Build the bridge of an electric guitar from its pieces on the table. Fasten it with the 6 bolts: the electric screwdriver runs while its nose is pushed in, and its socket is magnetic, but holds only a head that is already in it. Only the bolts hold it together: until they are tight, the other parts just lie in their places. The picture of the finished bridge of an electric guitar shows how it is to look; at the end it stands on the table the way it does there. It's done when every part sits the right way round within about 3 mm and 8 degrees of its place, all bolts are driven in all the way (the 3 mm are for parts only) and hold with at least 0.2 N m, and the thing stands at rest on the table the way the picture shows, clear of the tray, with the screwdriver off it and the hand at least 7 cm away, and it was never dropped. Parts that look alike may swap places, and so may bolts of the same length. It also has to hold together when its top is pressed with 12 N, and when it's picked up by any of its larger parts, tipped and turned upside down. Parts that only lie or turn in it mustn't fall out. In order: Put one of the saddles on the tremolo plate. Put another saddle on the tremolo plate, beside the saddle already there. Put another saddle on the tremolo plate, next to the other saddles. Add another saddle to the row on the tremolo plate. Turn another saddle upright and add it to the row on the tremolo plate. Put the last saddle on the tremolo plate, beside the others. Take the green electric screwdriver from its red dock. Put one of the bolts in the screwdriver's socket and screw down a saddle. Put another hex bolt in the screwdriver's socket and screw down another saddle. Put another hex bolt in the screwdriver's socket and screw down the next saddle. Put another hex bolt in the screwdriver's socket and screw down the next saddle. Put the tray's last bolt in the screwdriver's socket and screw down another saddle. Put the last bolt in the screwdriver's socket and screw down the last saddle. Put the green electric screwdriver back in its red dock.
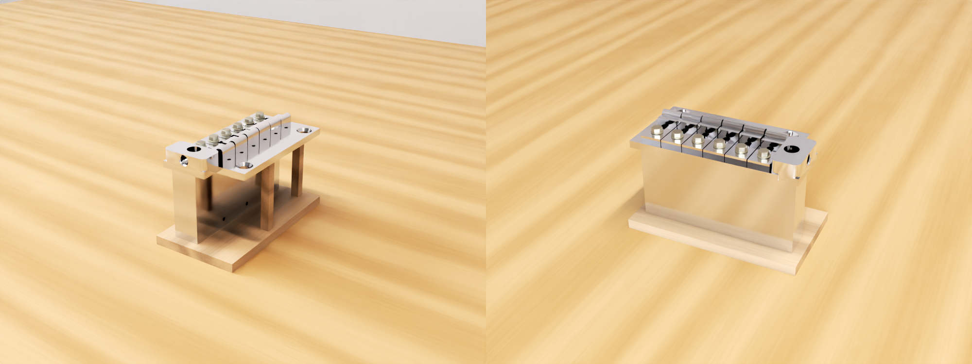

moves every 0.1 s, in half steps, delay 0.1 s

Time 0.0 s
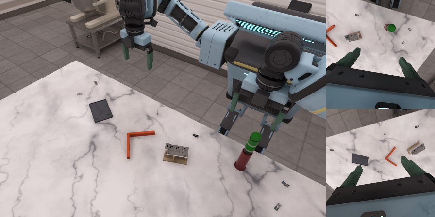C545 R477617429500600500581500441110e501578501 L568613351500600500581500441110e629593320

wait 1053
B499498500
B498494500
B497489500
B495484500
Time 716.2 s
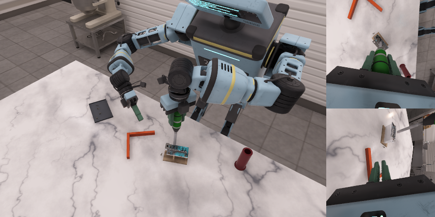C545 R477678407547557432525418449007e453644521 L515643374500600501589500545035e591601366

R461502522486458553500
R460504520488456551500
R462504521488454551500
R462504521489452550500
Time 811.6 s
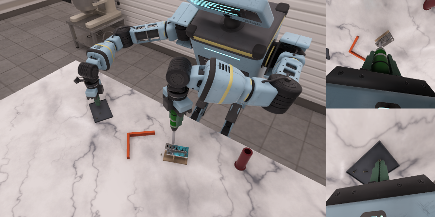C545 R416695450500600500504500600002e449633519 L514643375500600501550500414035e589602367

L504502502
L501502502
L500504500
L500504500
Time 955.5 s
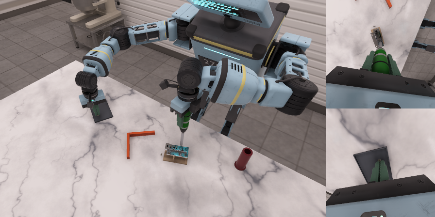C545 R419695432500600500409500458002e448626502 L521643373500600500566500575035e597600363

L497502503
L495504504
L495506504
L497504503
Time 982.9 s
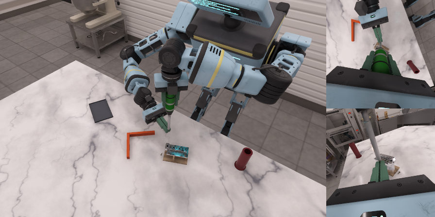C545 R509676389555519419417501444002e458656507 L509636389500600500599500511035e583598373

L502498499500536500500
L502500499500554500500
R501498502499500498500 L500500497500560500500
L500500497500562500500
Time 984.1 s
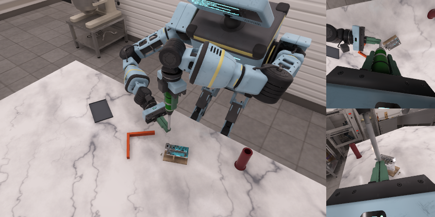C545 R509675389555518419417501444001e457655507 L509636389500600501553500415035e583597373

R500500500
L500498500498500501500
hold
hold
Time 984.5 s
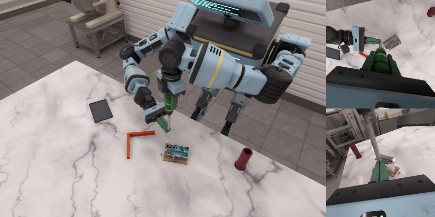C545 R509675389555518419417501444001e457656507 L509636389500600501550500414035e583597373

hold
hold
hold
hold
hold
L500496500498500501500
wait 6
R500502500500500500514
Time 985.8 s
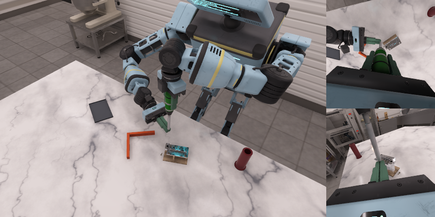C545 R509675389555518419417501444001e457656507 L509636389500600500550500414035e583597373

R500500500500500500508
hold
R500498500
hold
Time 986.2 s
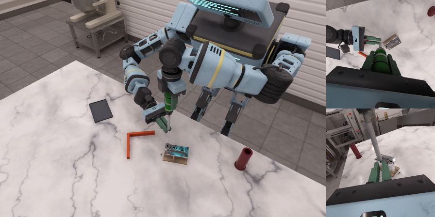C545 R509675389555518419417501444008e457656507 L509636389500600500550500414035e583597373

hold
hold
hold
hold
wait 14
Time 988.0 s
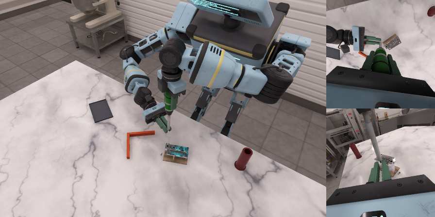C545 R509675389555518419417501444008e457656507 L509636389500600500550500414035e583597373

hold
hold
hold
hold
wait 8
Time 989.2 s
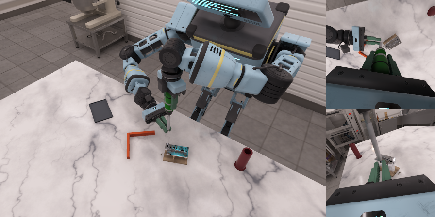C545 R509675389555518419417501444008e457656507 L509636389500600500550500414035e583597373

hold
hold
hold
hold
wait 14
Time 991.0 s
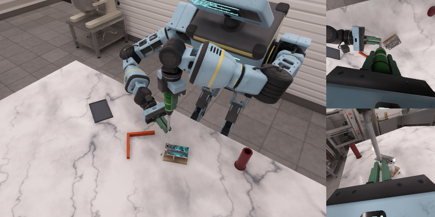C545 R509675389555518419417501444008e457656507 L509636389500600500550500414035e583597373

hold
hold
hold
hold
hold
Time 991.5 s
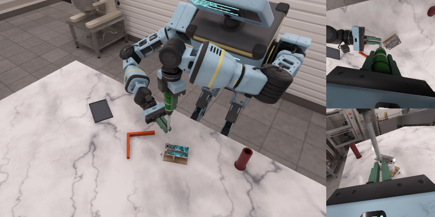C545 R509675389555518419417501444008e457656507 L509636389500600500550500414035e583597373

hold
R500500500500500500511
hold
L502498499
hold
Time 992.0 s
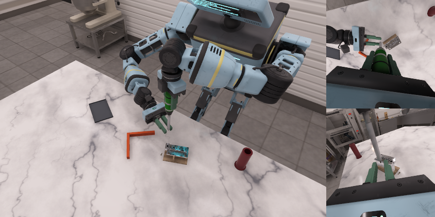C545 R509675389555518419417501444019e457656507 L509636389500600500550500414035e583597373

hold
R500500503 L500496500
R497500505
R493502511
R489502515500500503500 L501496502
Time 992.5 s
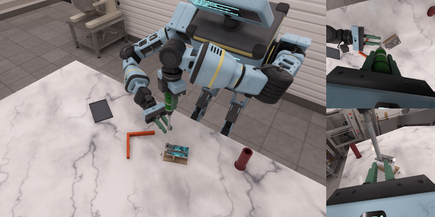C545 R509675389555518419417501444019e457656507 L509636389500600500550500414035e583597373

R481504515505498509500 L502494499
R476506515510496518500 L503496495
R468506511518494532500e468426490 L513500484
R458508509526490544500 L522504474
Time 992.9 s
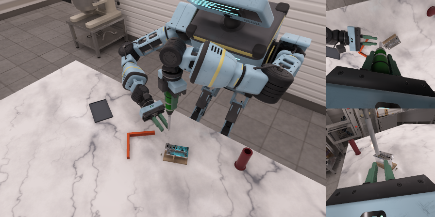C545 R506676392555522420418499443019e455651510 L510635388500600500550500414035e584597372

R451506504532488551500 L534506462
R444508502536484556500 L540510457502500499500
R443506500537480555500 L539514453e542506473
R443508500539478554500 L534516454
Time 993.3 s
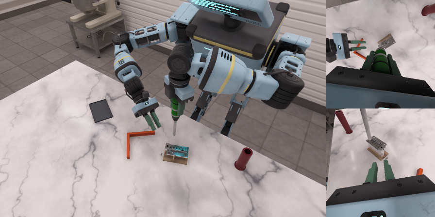C545 R496677393548554431425484435019e449633503 L515637382500600500550500414035e590599367

R446508500540476552500 L528516464
R447510502541474549500 L522520477
R447506502542472545500 L511514488
R449506504544470541500 L502508496
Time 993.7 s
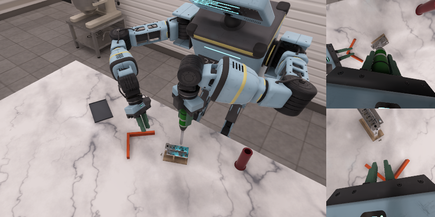C545 R482679393526589462448480417019e451622489 L522641373500600501551500414035e597601363

R456504503540472537500
R466504502534478529500
R478504502522486518500e522482454 L500498500
R489502499513492510500
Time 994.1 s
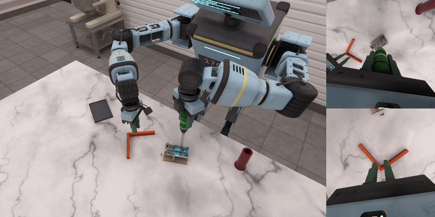C545 R472680394505600494469495405019e456616473 L523643372500600500550500414035e598601363

hold
R500500500
hold
hold
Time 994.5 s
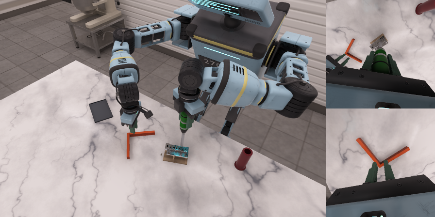C545 R471680394500600500473500404019e458614469 L523643372500600500551500414035e598602363

hold
hold
hold
hold
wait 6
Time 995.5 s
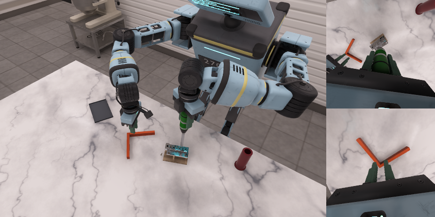C545 R471681394500600500473500404019e458614470 L523643372500600500551500414035e598602363

hold
hold
hold
hold
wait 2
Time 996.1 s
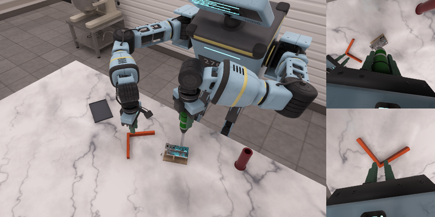C545 R471681394500600500473500404019e458614470 L523643372500600500551500414035e598602363

hold
hold
hold
hold
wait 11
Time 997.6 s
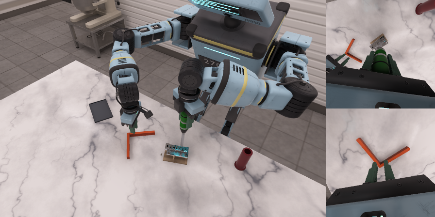C545 R471681394500600500473500404019e458614470 L523643372500600500551500414035e598602363

hold
hold
hold
hold
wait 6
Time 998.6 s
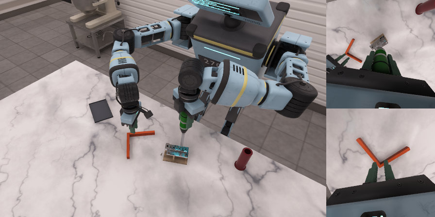C545 R471681394500600500473500404019e458614470 L523643372500600500551500414035e598602363

hold
hold
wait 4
L501500502
L504504502
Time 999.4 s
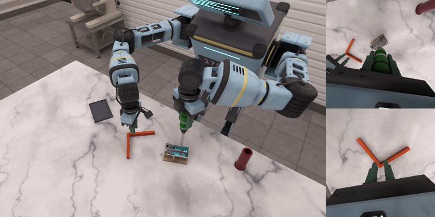C545 R471681394500600500473500404019e458614470 L523643372500600500551500414035e598602363

L505504503
L505504503
L505504503
L505504503
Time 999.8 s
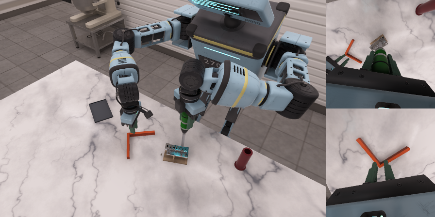C545 R471681394500600500473500404019e458614470 L523644373500600500551500414035e599602362

L504504505
L501504502
L502504499
L502502499
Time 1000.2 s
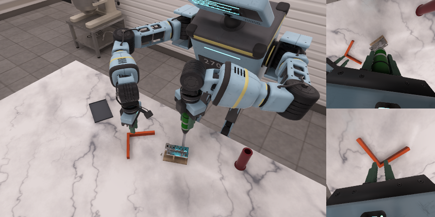C545 R471681394500600500473500404019e458614470 L524645373500600500550500414035e599603362

L503502500
hold
L500502500
L500504500
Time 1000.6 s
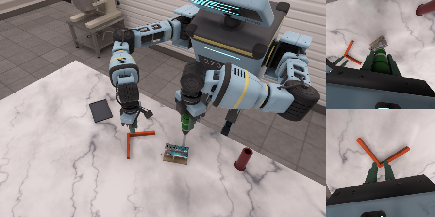C545 R471681394500600500473500404019e458614470 L525646373500600500551500414035e600604361

L500504500
L500498500
hold
hold
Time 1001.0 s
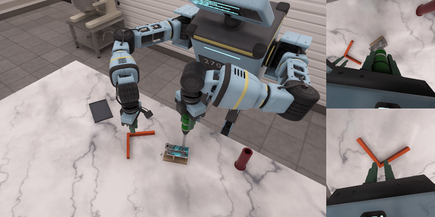C545 R471681394500600500473500404019e458614470 L525646373500600500551500414035e600604361

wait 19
L497500500
hold
L500502500
L500502500
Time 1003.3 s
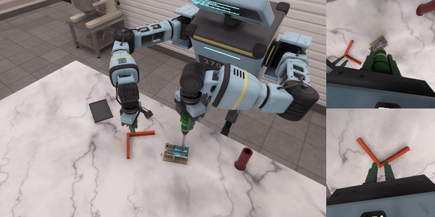C545 R471681394500600500473500404019e458614470 L524646373500600500550500414035e599604361

L500502500
L498502501
hold
L501502502
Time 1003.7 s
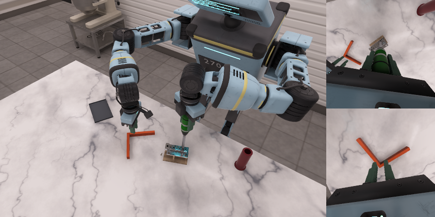C545 R471681394500600500473500404019e458614470 L524647373500600500551500414035e599604361

L501502502
L500502500
L500498500
hold
hold
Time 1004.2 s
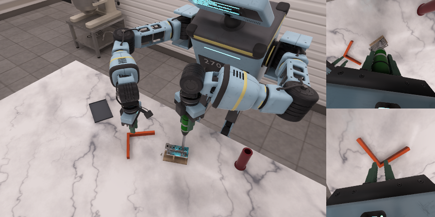C545 R471680394500600500473500404019e458614470 L524648373500600500551500414035e599605361

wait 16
L500502500
L500508500
L500514500
L500514500
L502512499
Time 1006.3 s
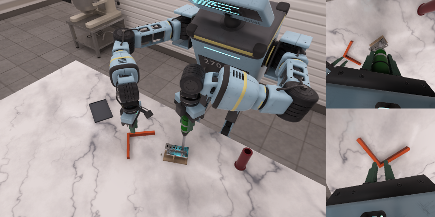C545 R471680394500600500473500404019e458614470 L524648373500600500551500414035e599605361

L502512499
L500514500
hold
hold
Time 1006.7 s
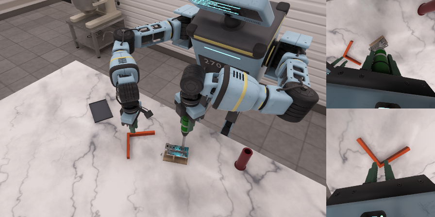C545 R471680394500600500473500404019e458614470 L524649373500600500551500414035e600605361

hold
hold
hold
hold
